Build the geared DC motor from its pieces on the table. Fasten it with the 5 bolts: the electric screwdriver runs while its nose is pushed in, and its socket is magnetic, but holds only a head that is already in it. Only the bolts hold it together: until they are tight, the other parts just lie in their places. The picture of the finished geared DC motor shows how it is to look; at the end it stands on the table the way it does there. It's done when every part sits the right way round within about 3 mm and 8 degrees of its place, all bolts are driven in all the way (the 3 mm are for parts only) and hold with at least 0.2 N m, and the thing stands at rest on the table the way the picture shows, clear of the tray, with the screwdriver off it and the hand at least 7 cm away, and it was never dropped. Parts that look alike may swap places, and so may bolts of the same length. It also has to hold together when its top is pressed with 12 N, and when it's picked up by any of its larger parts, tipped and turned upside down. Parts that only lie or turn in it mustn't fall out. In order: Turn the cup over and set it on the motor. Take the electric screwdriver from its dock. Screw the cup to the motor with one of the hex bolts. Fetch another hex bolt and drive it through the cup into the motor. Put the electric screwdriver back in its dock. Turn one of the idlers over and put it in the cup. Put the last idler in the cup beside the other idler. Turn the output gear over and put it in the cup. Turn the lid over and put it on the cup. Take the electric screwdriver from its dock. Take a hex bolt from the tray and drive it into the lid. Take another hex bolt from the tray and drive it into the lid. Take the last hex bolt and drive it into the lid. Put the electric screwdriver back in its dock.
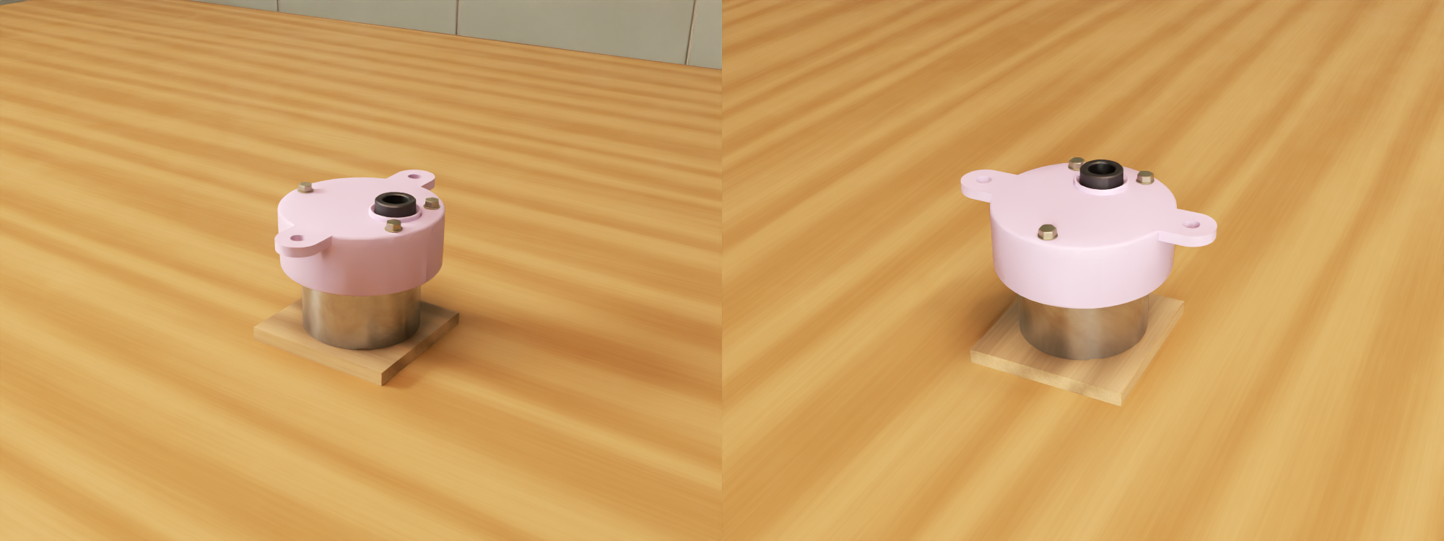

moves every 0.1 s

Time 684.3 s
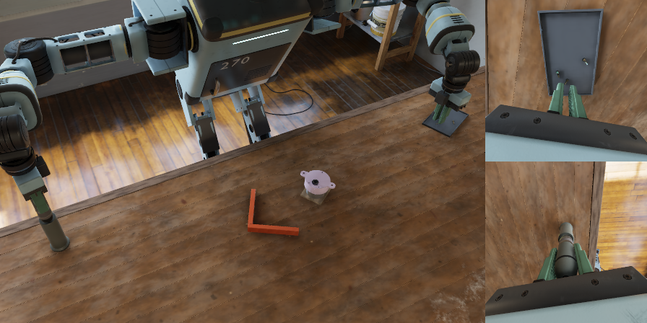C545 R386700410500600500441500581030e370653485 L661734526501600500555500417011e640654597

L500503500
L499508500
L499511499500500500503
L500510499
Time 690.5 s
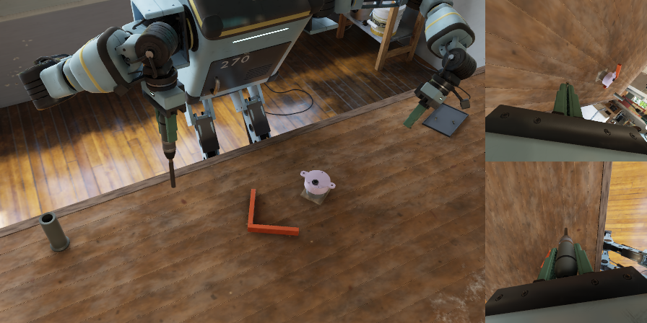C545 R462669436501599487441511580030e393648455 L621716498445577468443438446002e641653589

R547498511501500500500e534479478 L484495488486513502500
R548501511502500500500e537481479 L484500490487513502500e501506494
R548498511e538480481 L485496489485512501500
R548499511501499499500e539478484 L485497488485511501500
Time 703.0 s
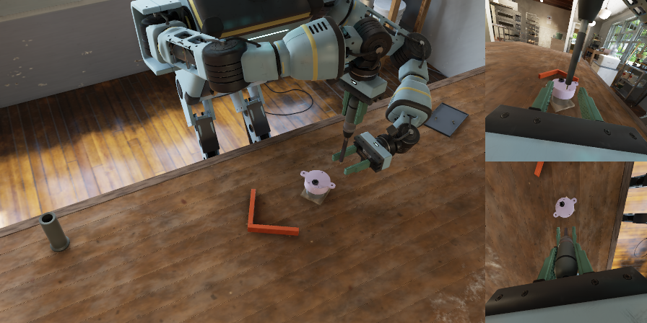C545 R569677461500600500441500581030e493634454 L567718460410505456456500590054e633689555

R498500499 L498521499504500493528
R493501496 L497523499505499490500
R486502493 L495522497505499489516
R480502491 L487519494505500491500
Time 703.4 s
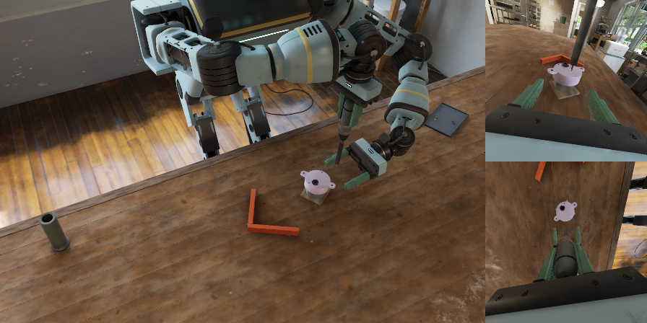C545 R565678459500600500441500581030e490634451 L565728459412521457456500590084e633688553

R478503489e478500487 L480513490504500493497
R477504488 L476507489502500496500
R477504488 L476501489
R476505488 L479502491
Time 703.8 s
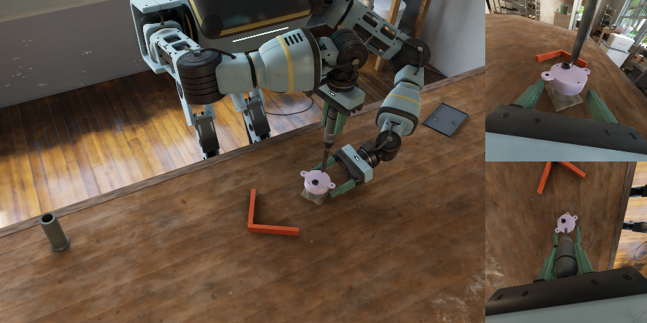C545 R555680454500600500441500581030e480635446 L555731454413526457456500590081e629687545

R478502489 L485499492
R481502491e481500493 L492499496
R486501494 L498499499500500500503e502499497
R492500497e492499498
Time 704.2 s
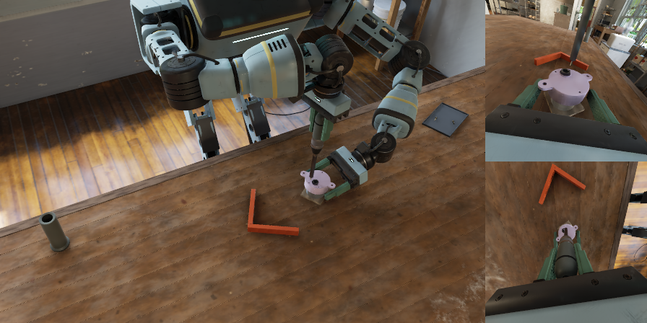C545 R547681450500600500441500581030e472636442 L552731453413526457456500590084e628688542

L500501501500500500495
R500497499500500500500
L500500500500500500478
R500500500 L500500500
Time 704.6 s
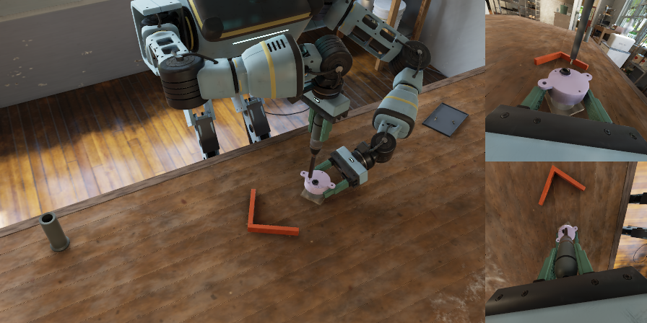C545 R547681450500600500441500581030e471636442 L552731453413526457456500590068e628688542

hold
hold
L500500500500500500493
L500500500500500500504
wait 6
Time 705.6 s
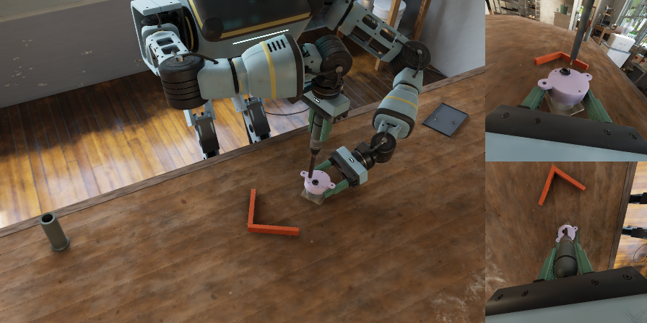C545 R547681450500600500441500581030e471636442 L552731453413526457456500590068e628688542

hold
hold
hold
hold
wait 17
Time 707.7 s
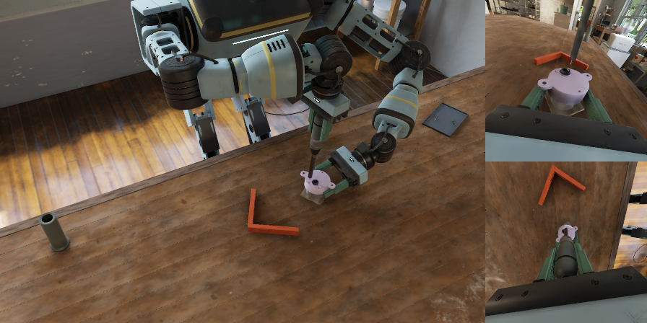C545 R547681450500600500441500581030e471636442 L552731453413526457456500590068e628688542

hold
hold
hold
hold
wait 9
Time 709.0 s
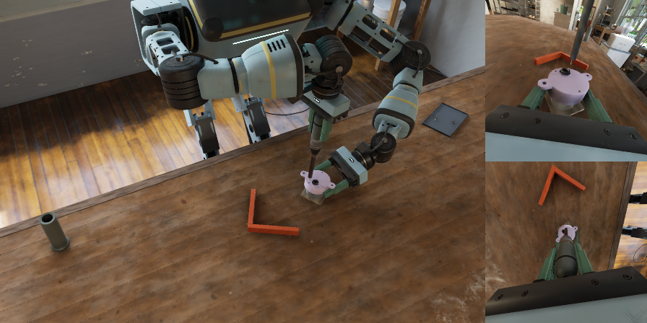C545 R547681450500600500441500581030e471636442 L552731453413526457456500590068e628688542

hold
hold
hold
hold
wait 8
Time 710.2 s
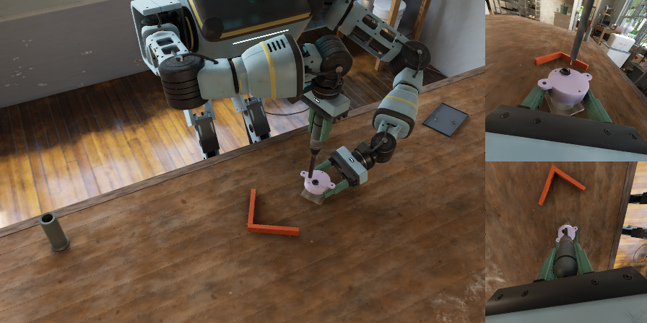C545 R547681450500600500441500581030e471636442 L552731453413526457456500590068e628688542

hold
hold
hold
hold
hold
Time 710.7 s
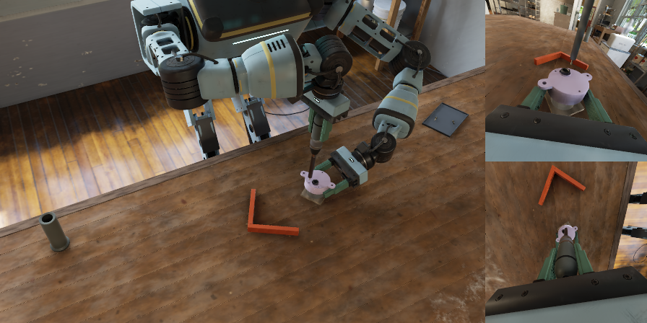C545 R547681450500600500441500581030e471636442 L552731453413526457456500590068e628688542

hold
hold
hold
hold
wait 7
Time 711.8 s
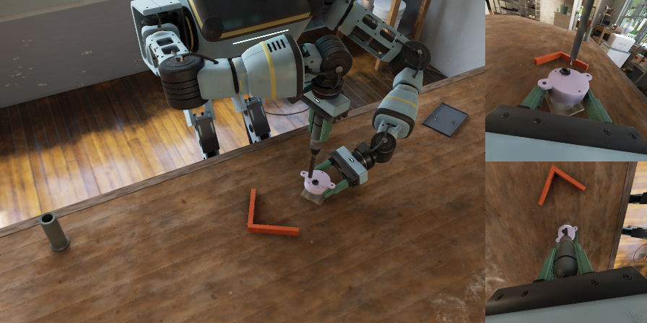C545 R547681450500600500441500581030e471636442 L552731453413526457456500590068e628688542

hold
hold
hold
hold
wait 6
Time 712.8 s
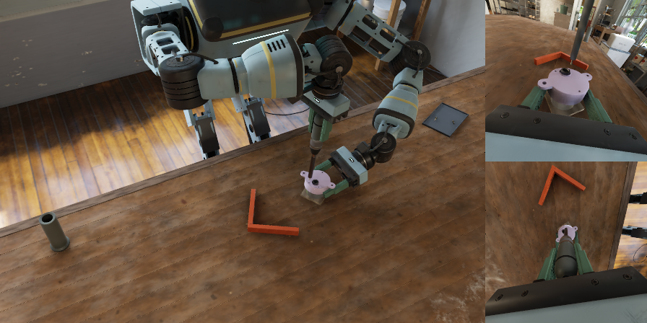C545 R547681450500600500441500581030e471636442 L552731453413526457456500590068e628688542

hold
hold
hold
hold
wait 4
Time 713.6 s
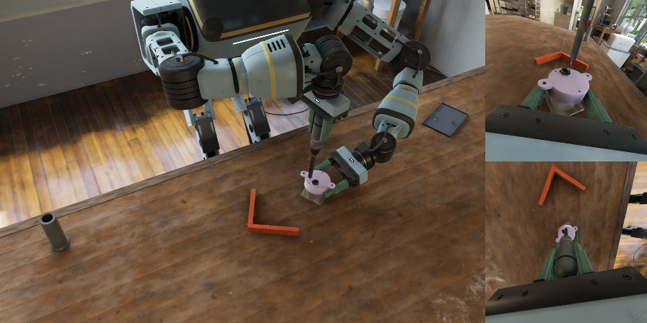C545 R547681450500600500441500581030e471636442 L552731453413526457456500590068e628688542

R500502499
R499505498502500499500
R499507498
R499505499
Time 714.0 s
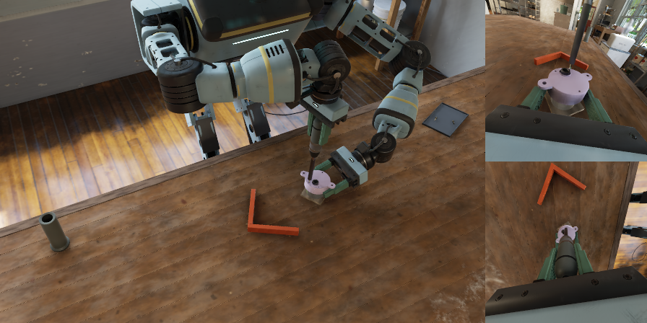C545 R547683449501600502441499581030e470638441 L552731453413526457456500590068e628688542

R500503500
R500501500
R500501500
hold
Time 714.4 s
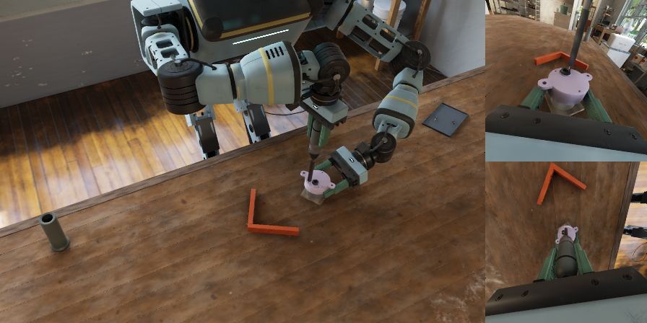C545 R547684449501600502441499581030e470639441 L552731453413526457456500590068e628688542

hold
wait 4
R500502500
R500504500
R500505501
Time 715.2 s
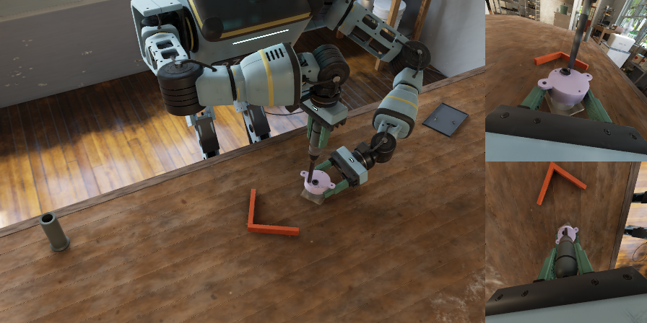C545 R547685449501600502441499581030e470639441 L552731453413526457456500590068e628688542

R500504501
R500506500
R500507500
hold
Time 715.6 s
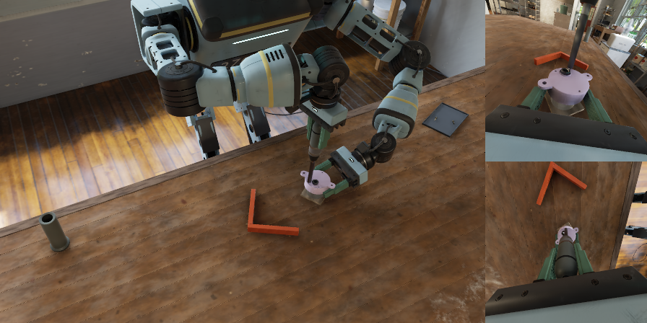C545 R547686449501600502441499581030e470640441 L552731453413526457456500590068e628688542

hold
hold
R500505500
hold
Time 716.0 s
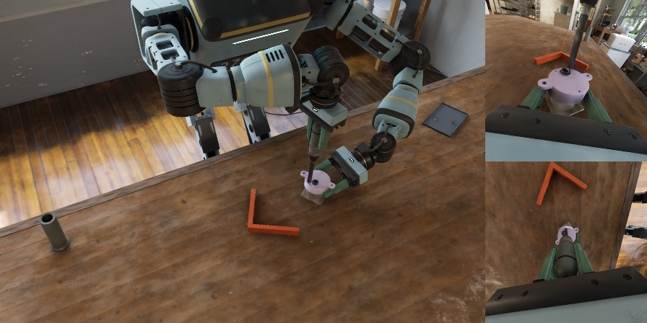C545 R547686449501600502441499581030e470640441 L552731453413526457456500590068e628688542

hold
hold
hold
hold
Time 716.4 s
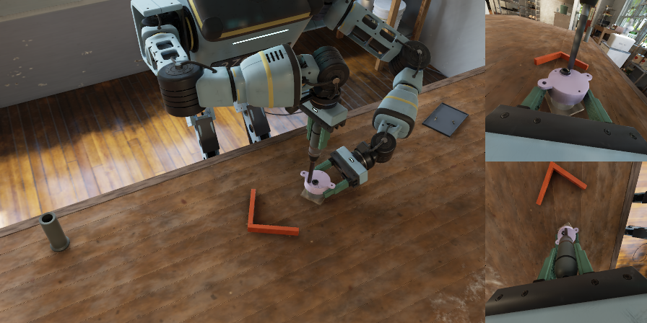C545 R547686449501600502441499581030e470640441 L552731453413526457456500590068e628688542

hold
hold
R500505500
hold
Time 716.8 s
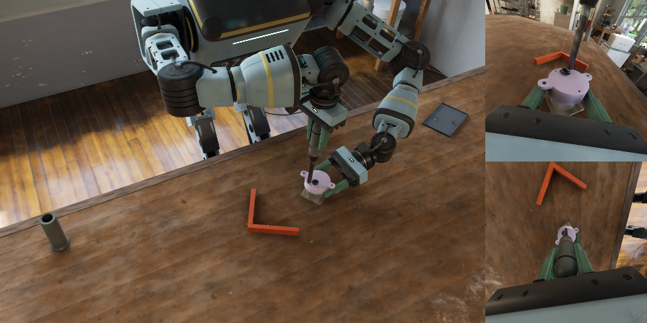C545 R547687449501600502441499581030e470640441 L552731453413526457456500590068e628688542

hold
hold
R500505500
hold
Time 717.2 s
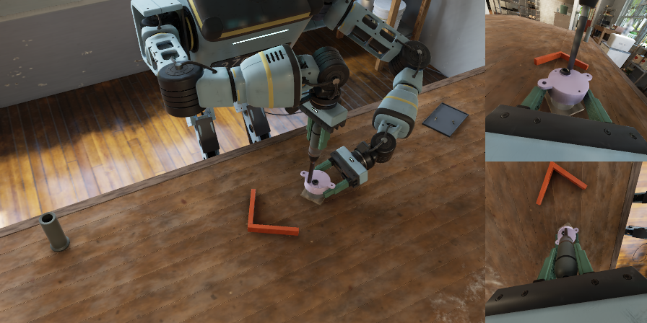C545 R547687449501600502441499581030e470640441 L552731453413526457456500590068e628688542

hold
hold
hold
hold
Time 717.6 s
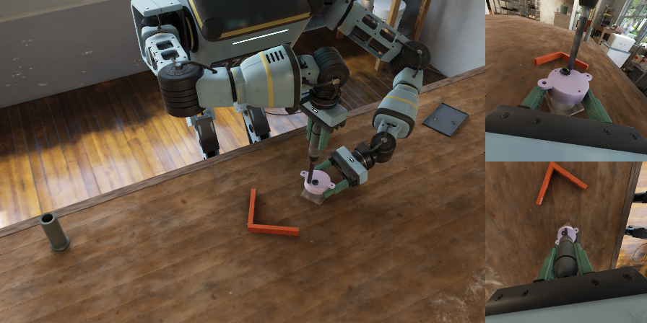C545 R547687449501600502441499581030e470640441 L552731453413526457456500590068e628688542

hold
hold
hold
hold
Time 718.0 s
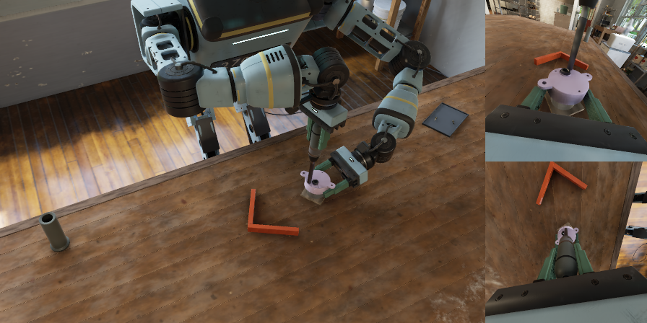C545 R547687449501600502441499581030e470640441 L552731453413526457456500590068e628688542

hold
R500505500
hold
hold
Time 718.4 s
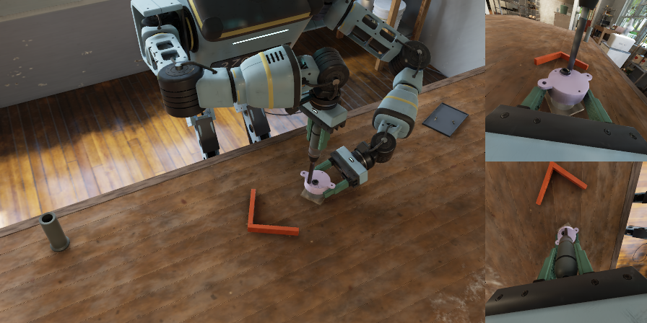C545 R547687449501600502441499581030e470640441 L552731453413526457456500590068e628688542

hold
hold
R500505500
hold
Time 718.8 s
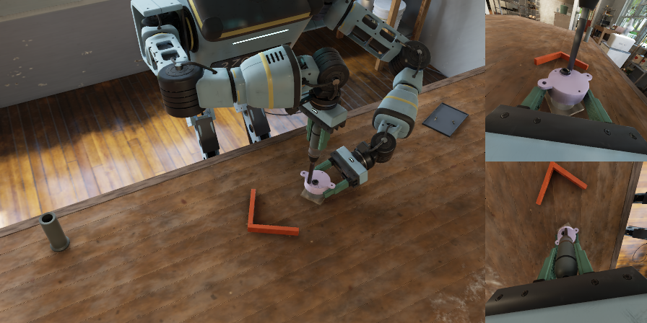C545 R547687449501600502440499580030e470640441 L552731453413526457456500590068e628688542

hold
hold
hold
hold
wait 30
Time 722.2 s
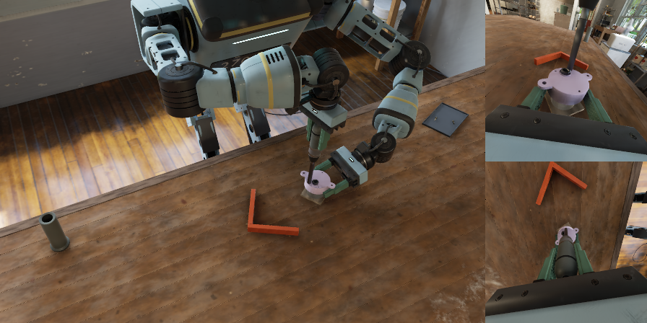C545 R547687449501600502441499581030e470640441 L552731453413526457456500590068e628688542

hold
hold
hold
hold
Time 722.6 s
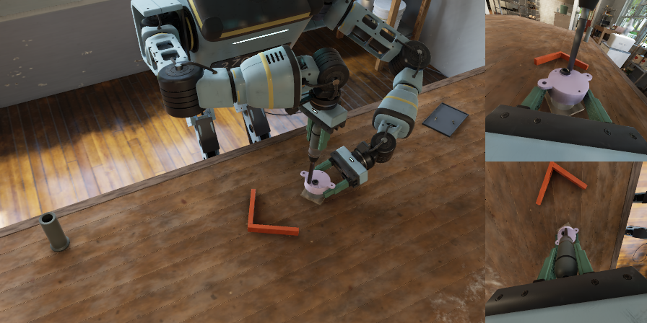C545 R547687449501600502441499581030e470640441 L552731453413526457456500590068e628688542

hold
hold
hold
hold
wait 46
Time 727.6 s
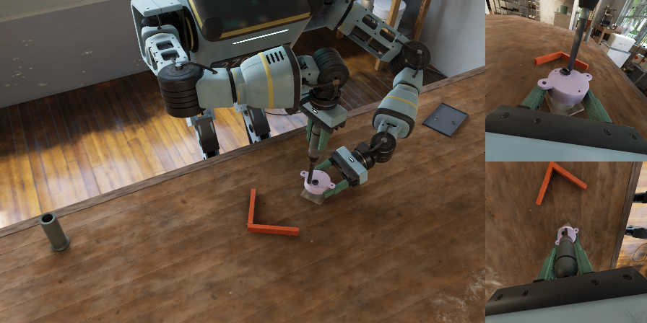C545 R547687449501600502441499581030e470640441 L552731453413526457456500590068e628688542

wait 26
R500504500
R500499500
R500492500
R500483500
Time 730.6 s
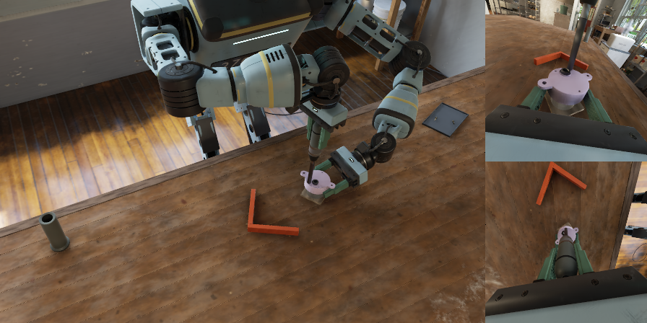C545 R547685449500600502441498581030e470640441 L552731453413526457456500590068e628688542

R503472501e504483505
R517477509
R533488518 L500500500500500500516
R541496522499500500500
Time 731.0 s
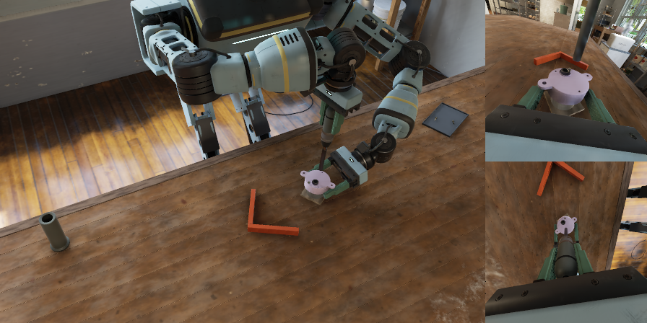C545 R556677454500600502441498581030e478635445 L552731453413526457456500590082e628688542

R541497522e539495521
R531497517
R520498511 L501500501
R510499505 L507499503
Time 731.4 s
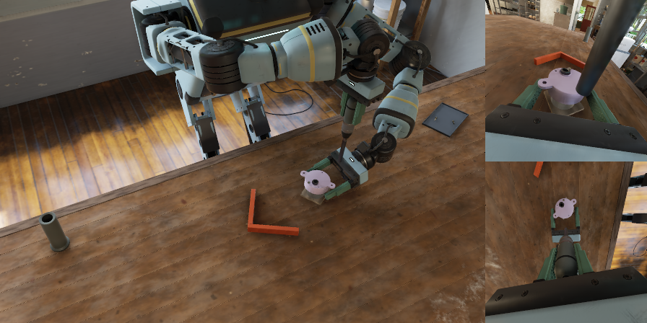C545 R568677461501600501441499581030e491634453 L552730453413526457456500590084e629688542

R503499501 L514499507
L526498512
L536497517
L537495518505498500500
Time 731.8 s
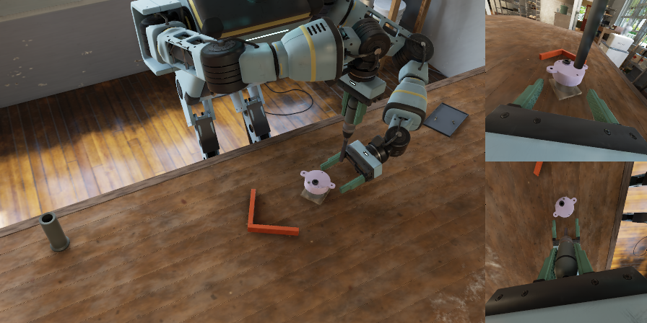C545 R568677461501600501441500581030e492634453 L565729459414526457455499589084e632686550

L532493517510496501500e514480520
L524492515513494502500
L517493512516493502500
L514494511517493502500
